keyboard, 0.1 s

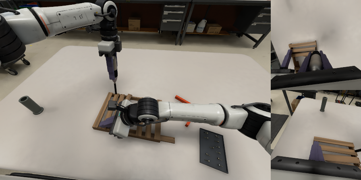R -143 462 212, -69 71 15, 18 -3 98, 0. L -108 350 422, -3 99 -13, 18 13 97, 36. Base. Head 6 48. Camera 509, 0 74 67, 100 0 0

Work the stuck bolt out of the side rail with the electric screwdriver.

L> x35
